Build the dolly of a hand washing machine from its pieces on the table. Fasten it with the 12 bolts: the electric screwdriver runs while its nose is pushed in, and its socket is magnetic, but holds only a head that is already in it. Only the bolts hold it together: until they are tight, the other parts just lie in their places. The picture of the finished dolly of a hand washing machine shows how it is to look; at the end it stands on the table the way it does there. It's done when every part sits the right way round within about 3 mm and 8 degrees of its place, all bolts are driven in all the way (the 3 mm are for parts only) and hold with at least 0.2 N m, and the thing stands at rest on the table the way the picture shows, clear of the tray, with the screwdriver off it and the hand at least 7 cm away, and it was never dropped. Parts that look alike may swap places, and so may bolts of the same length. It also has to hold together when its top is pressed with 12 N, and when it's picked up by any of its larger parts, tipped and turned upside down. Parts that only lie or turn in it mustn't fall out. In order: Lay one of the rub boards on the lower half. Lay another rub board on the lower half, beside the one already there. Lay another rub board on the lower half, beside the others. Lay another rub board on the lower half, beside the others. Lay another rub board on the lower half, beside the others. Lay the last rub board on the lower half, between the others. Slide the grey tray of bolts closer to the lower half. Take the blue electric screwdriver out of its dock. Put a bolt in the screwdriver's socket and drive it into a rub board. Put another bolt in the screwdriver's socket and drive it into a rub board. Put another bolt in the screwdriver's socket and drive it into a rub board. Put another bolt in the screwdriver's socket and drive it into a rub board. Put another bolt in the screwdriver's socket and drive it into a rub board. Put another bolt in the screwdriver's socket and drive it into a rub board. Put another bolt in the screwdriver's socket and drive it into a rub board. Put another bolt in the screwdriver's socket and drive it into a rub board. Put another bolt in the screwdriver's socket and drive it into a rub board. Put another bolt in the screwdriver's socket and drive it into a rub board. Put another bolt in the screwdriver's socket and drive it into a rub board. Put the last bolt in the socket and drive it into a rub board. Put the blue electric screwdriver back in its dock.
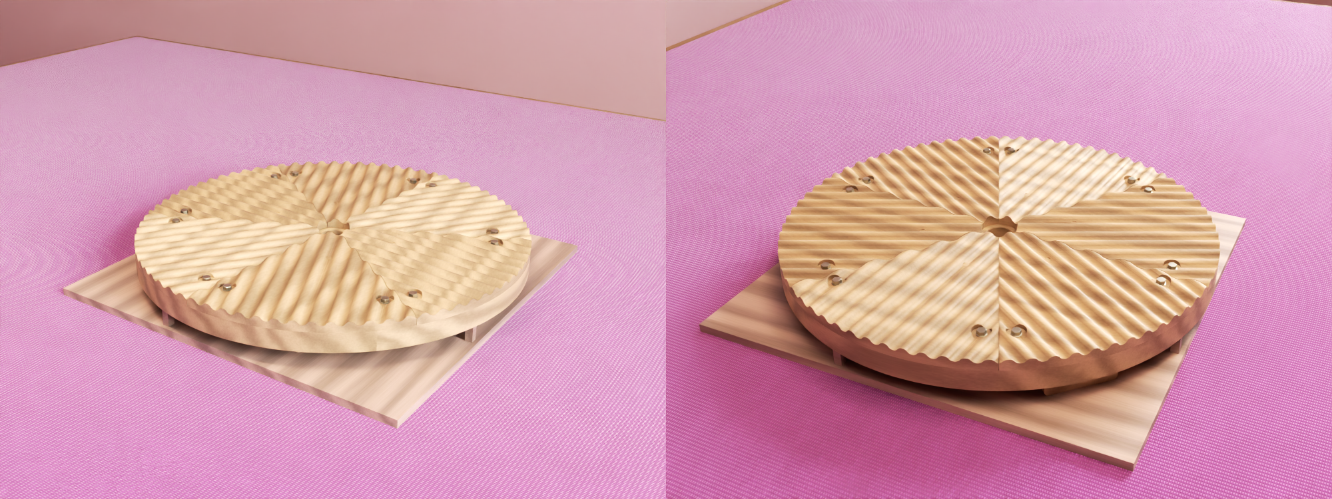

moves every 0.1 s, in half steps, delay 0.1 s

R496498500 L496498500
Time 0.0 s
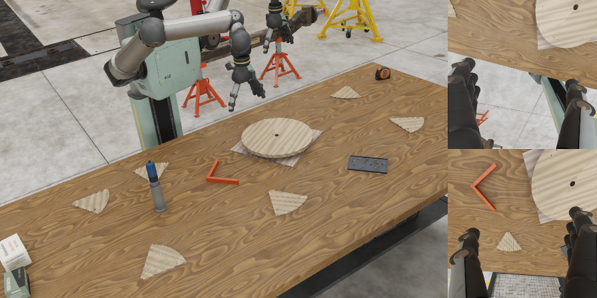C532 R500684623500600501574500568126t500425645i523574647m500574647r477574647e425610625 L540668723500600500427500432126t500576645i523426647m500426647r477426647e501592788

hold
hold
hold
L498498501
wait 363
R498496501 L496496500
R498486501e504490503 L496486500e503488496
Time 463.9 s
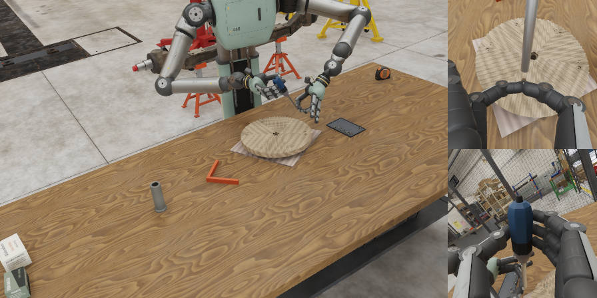C532 R535688657571487431443547433025t500477645i523520647m500519646r477519646e409702720 L557726669433563461450500587000t500508629i523405636m500495631r477408638e641659761

hold
hold
hold
hold
hold
hold
hold
hold
hold
hold
hold
hold
hold
hold
hold
hold
hold
hold
hold
hold
hold
hold
hold
hold
hold
hold
hold
hold
Lm500503499
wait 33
L497496499
L492494498
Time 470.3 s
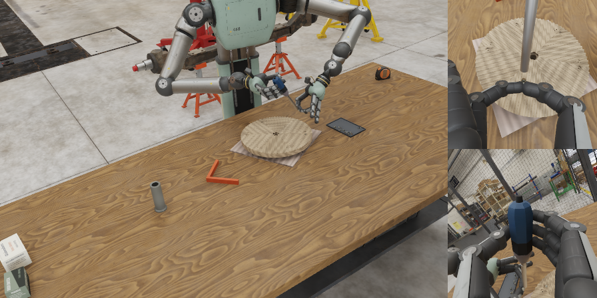C532 R535688658571487431443547433025t500477645i523520647m500519646r477519646e409702720 L557726669433563461450500587000t500508629i523405636m500495631r477408638e641659761

L490490494i500499499r500496497
L491488496
L495488498
L494488501i500499499r500498498
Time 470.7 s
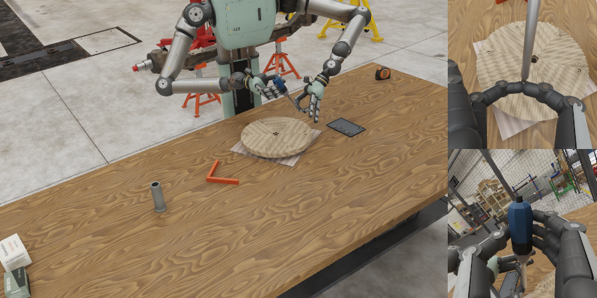C532 R535688657571487431443547433025t500477645i523520647m500519646r477519646e409702720 L555724668433563461450500587000t500508629i523407637m500495631r477407637e640659760

L493490499
L493490499e498492492
L495488498r500497498
L495486498i500497498
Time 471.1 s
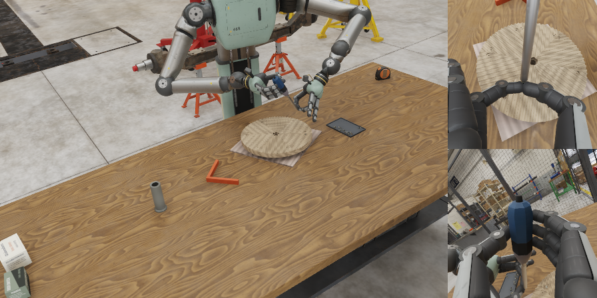C532 R535687657571487431443547433025t500477645i523520647m500519646r477519646e409702720 L555723668433563461450500587000t500508629i523409638m500495631r477410639e640658759

L492484498
L491482496
L491484496
Lm500505497
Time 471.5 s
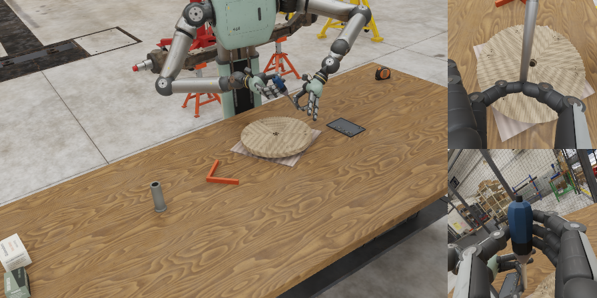C532 R535687657571486430443547433025t500477645i523520647m500519646r477519646e409702720 L554722667433563462450500587000t500508629i523406637m500494632r477406636e640657758

Lt500496498i500502501m500508494r500502501
Li500503502m500508495r500503502
L497494499i500503502r500504502
L500500500i500506504r500506504
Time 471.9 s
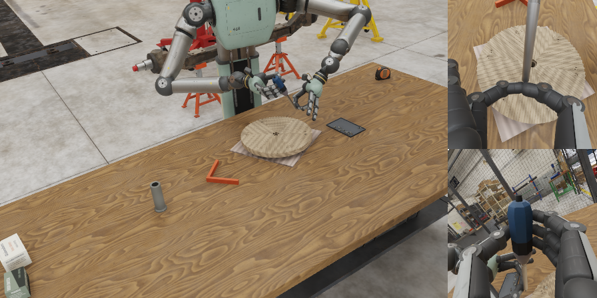C532 R535687657571486430443547433025t500477645i523520647m500519646r477519646e409702720 L554721667433563462450500587000t500507628i523408638m500496630r477408638e640657758

L503502501r500506504
Lr500507504
Lr500504502
Li500502501
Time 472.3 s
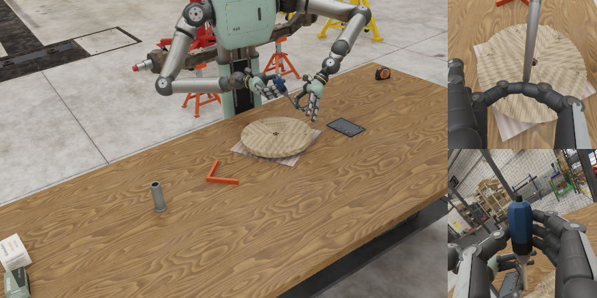C532 R535688657571487431443547433025t500477645i523520647m500519646r477519646e409702720 L554722667433563461450500587000t500507628i523413641m500496630r477416642e640658759

Lr500503501
hold
Li500502501r500503502
Lr500504501
Li500502501r500503501
Li500502501
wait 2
Li500501500
hold
Li500502501
Li500503501
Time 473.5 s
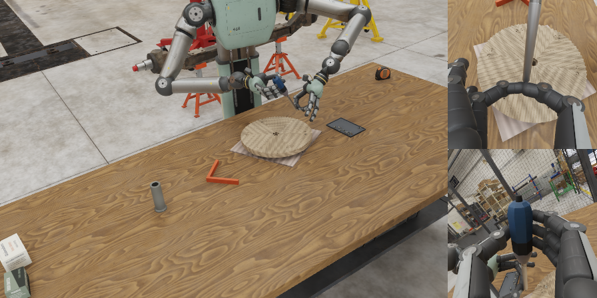C532 R535688657571487431443547433025t500477645i523520647m500519646r477519646e409702720 L554722667433563461450500587000t500507628i523420644m500496630r477422645e640658759

hold
hold
Li500501500
hold
hold
hold
hold
hold
Rr500482493
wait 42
L498496501t500499499i500493497m500503497r500493497
L498500501t500503500i500486493m500497499r500486492
L499502503t500506501i500482489m500493500r500480487
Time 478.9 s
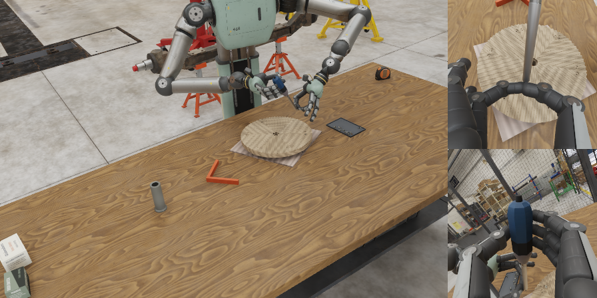C532 R535688657571487431443547433025t500477645i523520647m500519646r477519646e409702720 L555723667433563461450500587000t500507628i523419644m500496630r477419644e640658759

L503506505m500493500r500484489
L507512508t500505501i500487491m500495501
L512518509t500504501i500492494r500495496
R491490500 L519510510t500502500r500496497
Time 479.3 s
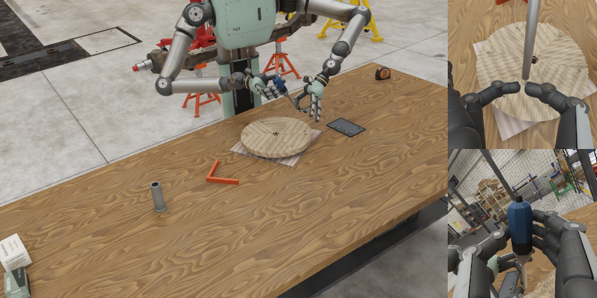C532 R535688658571487431443547433025t500477645i523520647m500519646r477519646e409702720 L556725668433563461450500587005t500513629i523401632m500489630r477401632e641658759

R485482497500500500500e483482486 L528502510t500501500i500498498
R485478497497494506500 L546500514500500496500t500499500i500499499
R495480496491488512500 L564502517498504488500
R522492502485480518500 L570508516493512474500
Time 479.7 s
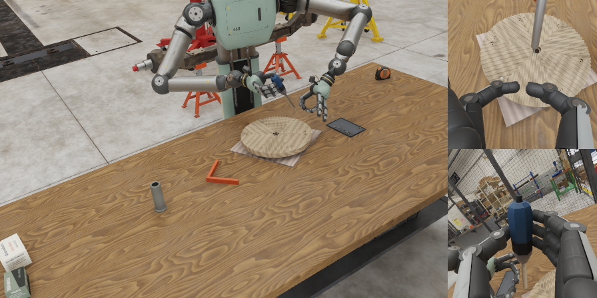C532 R533685657573488433443544430025t500477645i523520647m500519646r477519646e406698718 L564726670434565461450501587007t500514629i523398629m500489631r477398629e642658763

R548508508481474524500 L572516515490520460500e506464499
R560516510478470526500 L568520513492526452500
R564518508476468527500 L565520510492530447500
R562520509475468525500 L560522510495530448500
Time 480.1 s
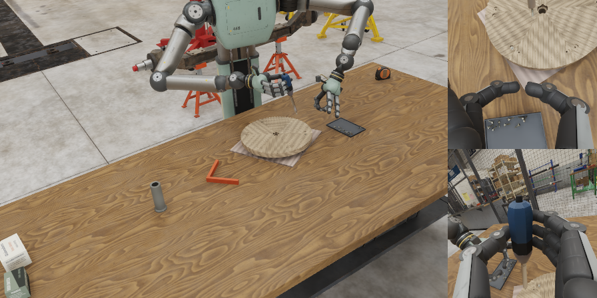C532 R544688658586493450453523415025t500477645i523520647m500519646r477519646e406692711 L580730673450579466468520593006t500513629i523398629m500489631r477398629e644651765

R562520509475468521500r500482494 L559522509497532449500
R553522510479474516500 L558522510501534452500
R542524507483478514500 L558522510504534452500
R523530505489486508500r500482493 L552526508504532457500
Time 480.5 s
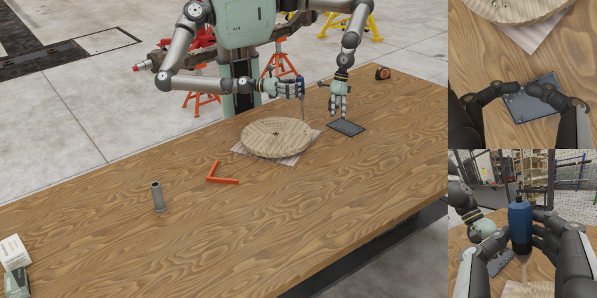C532 R557693660595500470470501405025t500477645i523520647m500519646r477519646e413688702 L594736675475593474501527596006t500513629i523398629m500489631r477398629e643646759

R509536504495494503500e514506492 L545534507505528463500e481490460
R502534504498498501500 L530546509504518475500
R500526500 L516550505504508486500
R499520503 L505544504502504495500
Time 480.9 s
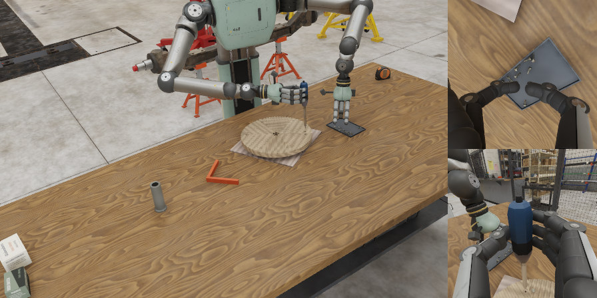C532 R559701661597501475475497403025t500477645i523520647m500519646r477519646e417689700 L603745676492598480524521595006t500513629i523398629m500489631r477398629e640645752

R499516503 L499530503
L499514503
hold
hold
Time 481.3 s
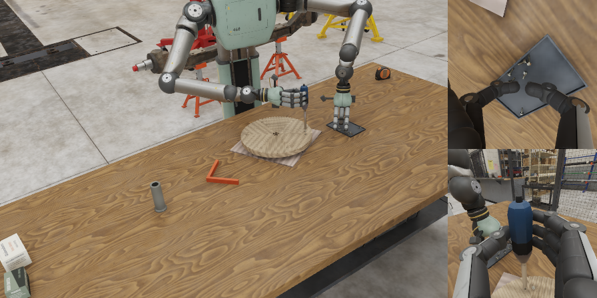C532 R560704661597501475475497403025t500477645i523520647m500519646r477519646e417691701 L604751677493598481525521595006t500513629i523398629m500489631r477398629e638648751

R498498501
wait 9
R499498503
R499500503
R499502503
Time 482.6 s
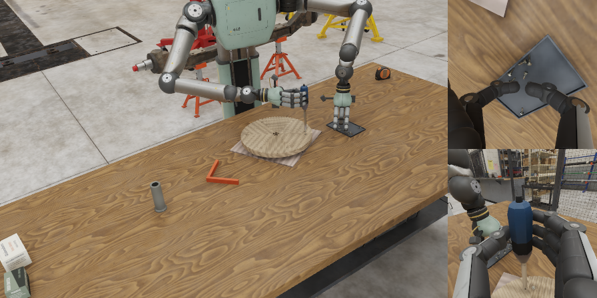C532 R560704661597501475475497403025t500477645i523520647m500519646r477519646e418691701 L604751677493598480525521595006t500513629i523398629m500489631r477398629e638648751

hold
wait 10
R496500502
R496504500
R496508500
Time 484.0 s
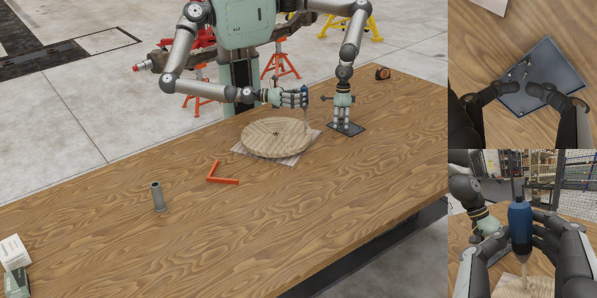C532 R560705661597501475475497403025t500477645i523520647m500519646r477519646e418691701 L604751677493598480525521595006t500513629i523398629m500489631r477398629e638648751

R499504503
hold
hold
hold
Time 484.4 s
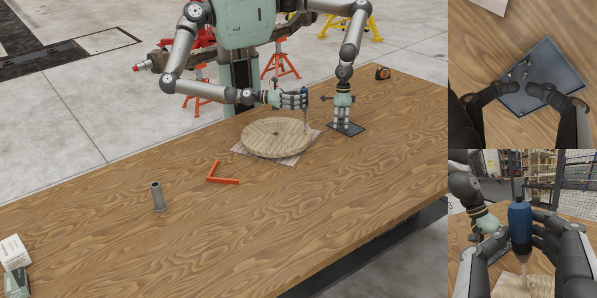C532 R560706661597501475475497403025t500477645i523520647m500519646r477519646e418692702 L604751677493598480525521595006t500513629i523398629m500489631r477398629e638648751

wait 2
R499498503
R499504503
R499508503501500502500
hold
R496506502
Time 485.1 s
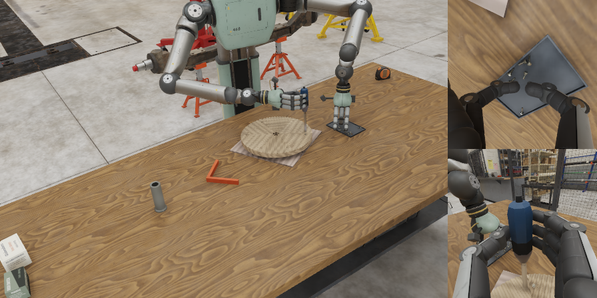C532 R560707661597502475475497403025t500477645i523520647m500519646r477519646e418692702 L604750677493598480525521595006t500513629i523398629m500489631r477398629e638648751

hold
hold
Re504510507
R498508501
R498510501
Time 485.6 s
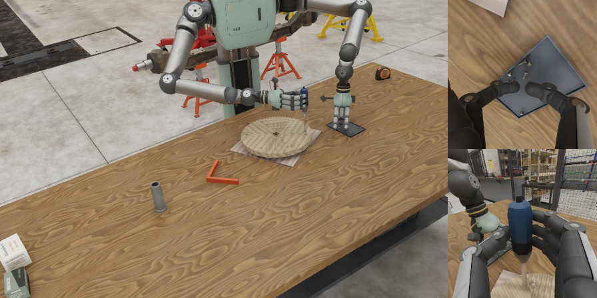C532 R560707661597502475475497403025t500477645i523520647m500519646r477519646e418692703 L604751677493598480525521595006t500513629i523398629m500489631r477398629e638648751

R497512504
L498500501
L498506501500498500500
R496512502 L498514501
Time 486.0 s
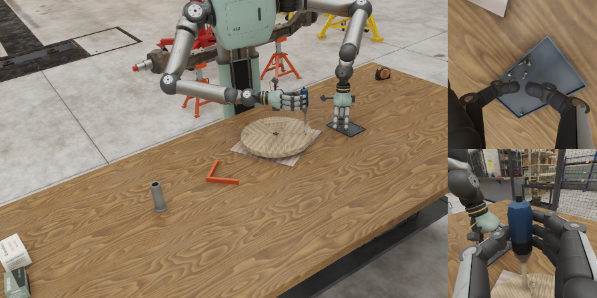C532 R560707661597501475475497403025t500477645i523520647m500519646r477519646e418693703 L603751677493598480525521595006t500513629i523398629m500489631r477398629e638648751

R498514501 L498516501500496500500
L498516501
R497512504 L498514501500498500500
R496514502 L498512501
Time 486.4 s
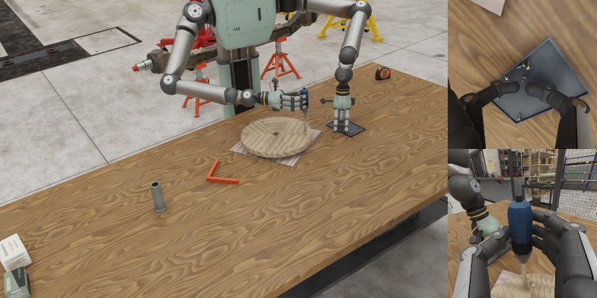C532 R560708660597501475475497403025t500477645i523520647m500519646r477519646e419693703 L603754677494598480523521595006t500513629i523398629m500489631r477398629e638650750

R496514502 L498506501
R496514502 L498502501
R497514504 L499502503502500499500
R497516504 L501502506504500500500t500501500
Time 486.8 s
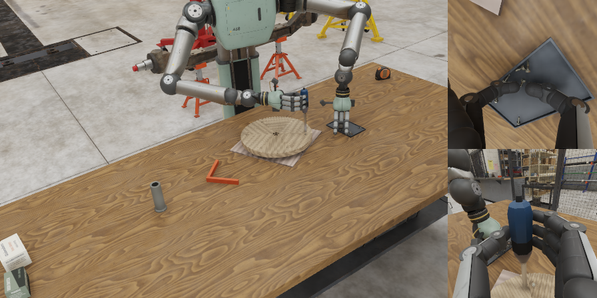C532 R560708661597501475475497403025t500477645i523520647m500519646r477519646e419693703 L603756677494598480522520595006t500513629i523398629m500489631r477398629e637651750

L502500508511500503500
L502500508517500507500
L500502504514500504500t500501501
L501502502507500501500t500501501
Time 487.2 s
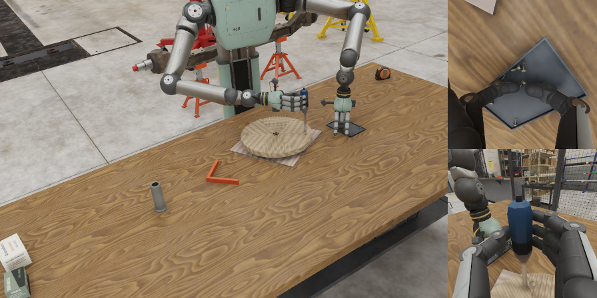C532 R560708661597501475475497403025t500477645i523520647m500519646r477519646e419694703 L604756678491599488522513597006t500513628i523398629m500489631r477398629e636651747

hold
Lt500501502
R498516501 Lt500502502
L500502500t500498501m500504500
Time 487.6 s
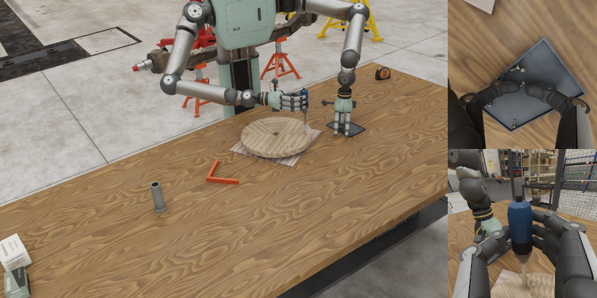C532 R560708661597501475475497403025t500477645i523520647m500519646r477519646e419694703 L604756678491599492522510597006t500512628i523398629m500489631r477398629e634651745

Lt500496501m500505500
Lm500505500
Lt500496501m500505500
Lt500497501m500503500
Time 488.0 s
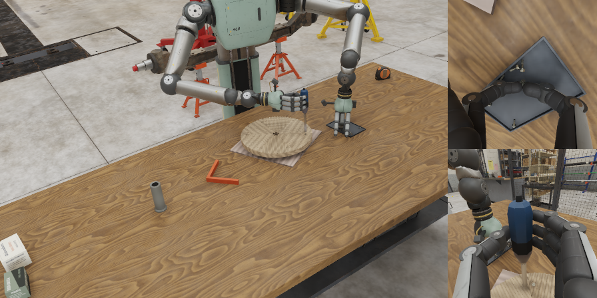C532 R560708661597501475475497403025t500477645i523520647m500519646r477519646e419694703 L604756678491599492522510597000t500509628i523398629m500493631r477398629e634651745

Lt500501500m500502499
R497516504 L498500501t500498498i500503503m500506496r500503503
Rr500481492 L500496500t500496496i500506505m500511493r500506505
L500490500t500494496m500511493r500506505
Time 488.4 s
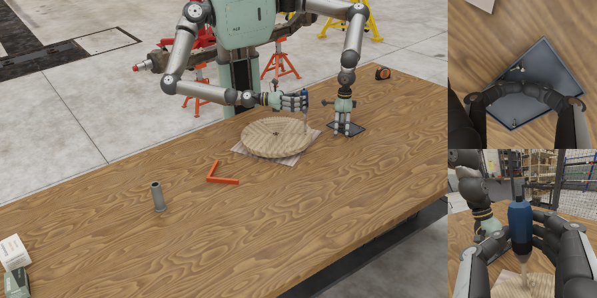C532 R560708660597501475475497403025t500477645i523520647m500519646r477519646e419694703 L604756678491599492522510597000t500509628i523398629m500494631r477398630e634651745

L500482500t500493496i500506505m500511493r500506505
L498474501i500506505r500506505
L498470501i500507505r500507505e501480497
L498476501i500507505
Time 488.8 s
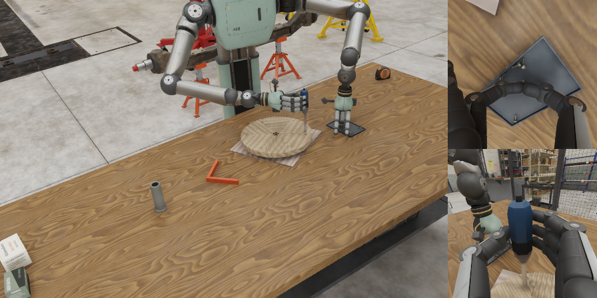C532 R560709661597501475475497403025t500477645i523520647m500519646r477519646e419694703 L604753678491599491522511597000t500509628i523405635m500495630r477405636e635650746

L500486500
R497516504 Lt500496497i500504502m500508496r500504502
Lt500498499i500501500m500504498r500502501
Li500498498
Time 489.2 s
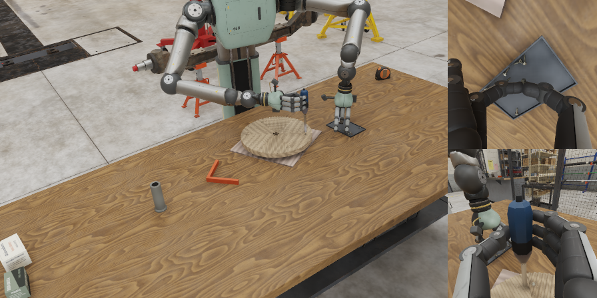C532 R560709661597501475475497403025t500477645i523520647m500519646r477519646e419693704 L604750678491599491522510597000t500508628i523412640m500495630r477411640e635647746

L498500501t500498498i500498498r500498499
Lt500497498i500498498m500504498r500497498
Li500498499r500497498
Li500497499r500497498
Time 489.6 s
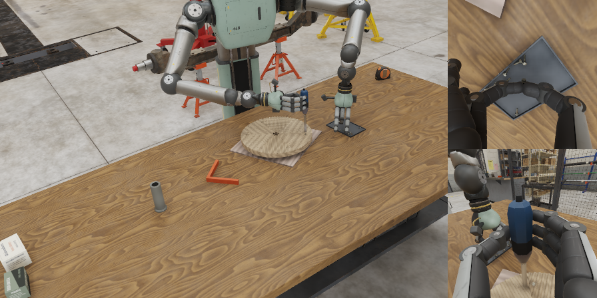C532 R560709661597501475475497403025t500477645i523520647m500519646r477519646e419693704 L604750678491599491522510597000t500509628i523411639m500495630r477411640e635647746

Li500498499
Rt500529487m500479491
R496516502t500530486 Lr500499499
Rt500531486m500480492
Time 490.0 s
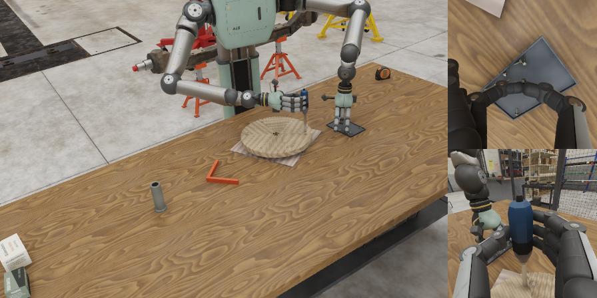C532 R560709661597501475475497403025t500477645i523520647m500520646r477519646e419693704 L604750678491599491522510597000t500508628i523409638m500495630r477409638e635647746

hold
hold
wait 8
R497510504 L498490501
R496502502 L499478503
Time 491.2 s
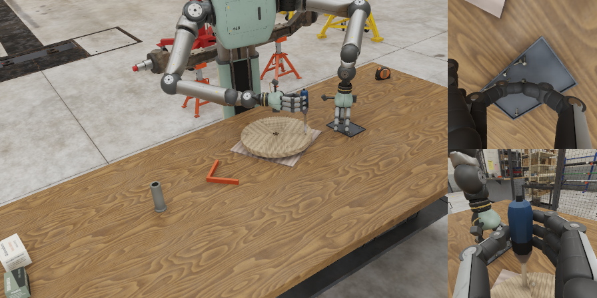C532 R560709661597501475475497403025t500477645i523520647m500519646r477519646e419693704 L604750678491599491522510597000t500508628i523408638m500495630r477408637e635647746

R496492502 L498460501499500503500
R497484504 L491440500498496505500m500503499
R497474504 L478436498496486514500
R498456501i500483494m500481492 L460450497492472527500t500496498
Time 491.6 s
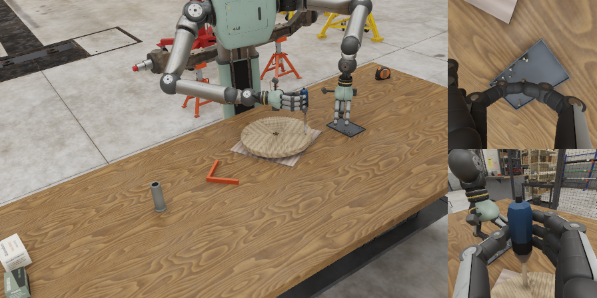C532 R560707661597503475475497403025t500477645i523520646m500519646r477519646e418693703 L602740677488599490519513597000t500508628i523408638m500495630r477408637e637644748

R492450502502504499500 L448466497491466537500
R482446501509510495500 L445478496492464543500
R470452498515518490500e476502511 L444484494494464544500
R455464497520526482500 L444486494495466546500t500497497e513524536
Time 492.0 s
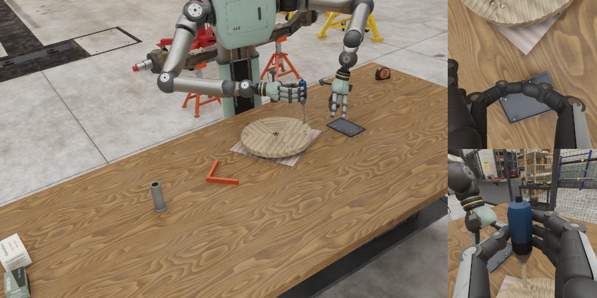C532 R557696660595501470470502405025t500477645i523520647m500519646r477519646e416691703 L591733676465591478489519598000t500508629i523408638m500495631r477408637e642646757

R449478498522528479500 L442486493498468547500
R447480499523530476500 L440486494499468548500
R450486500523530476500 L434488493503472546500
R451486497522530474500 L425484488504476545500
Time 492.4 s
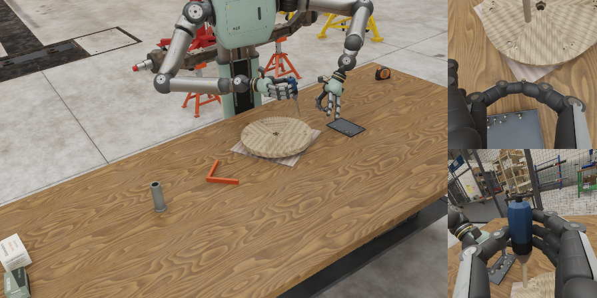C532 R546691659586494450452524415025t500477645i523520647m500519646r477519646e410695711 L578730674443575466460511591000t500508628i523408638m500495631r477408637e644652765

R457486496520526473500e500534534 L422484483503482535500
R461488496517522477500 L424488482501490518500e488522477
R470490498511516483500 L438490486498496505500
R478490501507512487500 L456490490
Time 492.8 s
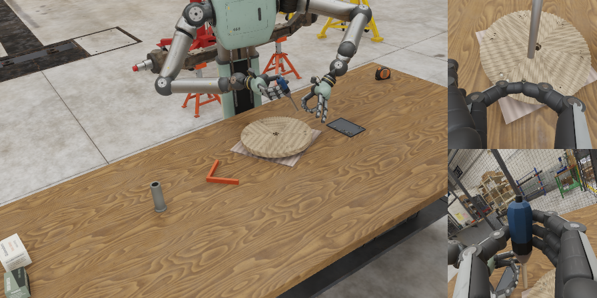C532 R537689658574489434444544429025t500477645i523520647m500519646r477519646e409701719 L562727670433563461450500586000t500508628i523408638m500495631r477408637e643658764

R488494502 L476496497
R496496502501502497500 L489498501
hold
hold
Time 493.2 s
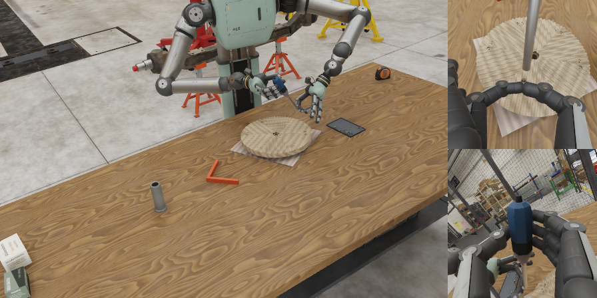C532 R535688657571487431443548433025t500477645i523520647m500519646r477519646e409703722 L557726669433563461449500586000t500508628i523408638m500495631r477408637e641659761

hold
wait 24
L496496500
L489494497
L484490495i500501501r500501501
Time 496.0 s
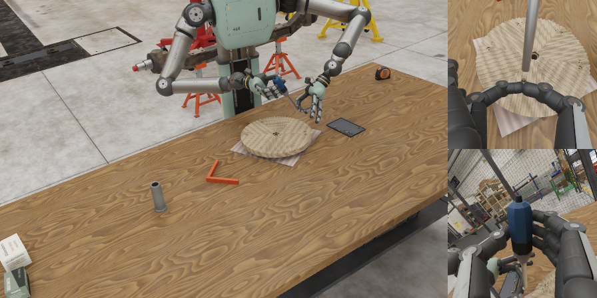C532 R535688657571487431443548433025t500477645i523520647m500519646r477519646e409703722 L557726669433563461449500586000t500508628i523408638m500495631r477408637e641659761

L487488498r500502501
L492488498i500502501
L495490498i500502501r500502501
L495490498i500502501r500501501
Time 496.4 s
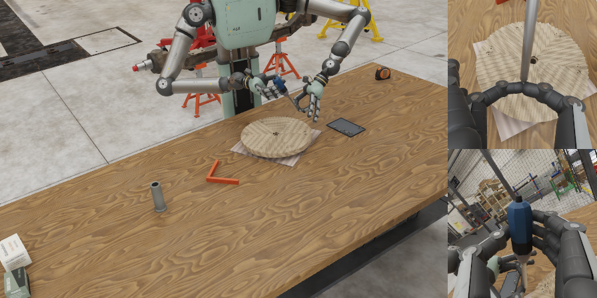C532 R535688657571487431443548433025t500477645i523520647m500519646r477519646e409703722 L555724668433563461449500586000t500508628i523410639m500495631r477410638e640659760

L493490499r500501501
Rt500532485 L493488499i500501501r500502501
L495486498
L494484497i500501501
